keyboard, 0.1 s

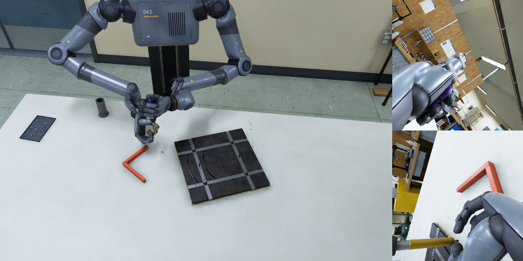R -167 997 911, 84 -6 -53, -41 57 -71, 6, tips 17 29 108, 25 60 109, 6 44 72, -13 41 65. L -223 815 921, -96 -26 -1, -7 20 98, 0, tips 68 -95 79, 25 -47 84, 6 -37 74, -13 -39 73. Base. Camera 1087, 0 73 69, 100 0 0

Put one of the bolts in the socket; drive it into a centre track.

R> thumb 0 3 0 ring 0 0 1 L> r1
